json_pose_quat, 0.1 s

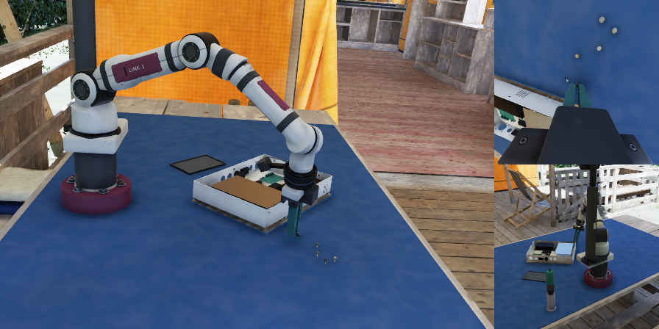R 475 -171 33, 5 28 -96, -55 -80 -26, 6. Camera 282 -1167 557, 7 93 -35, 100 -5 8
{"arm": {"position": [0.475, -0.171, 0.033], "rotation": [0.141, -0.947, 0.287, 0.017], "gripper": 0.006}}

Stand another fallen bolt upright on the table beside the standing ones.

{"arm": {"position": [0.479, -0.176, 0.032], "rotation": [0.197, -0.902, 0.382, 0.033], "gripper": 0.004}}
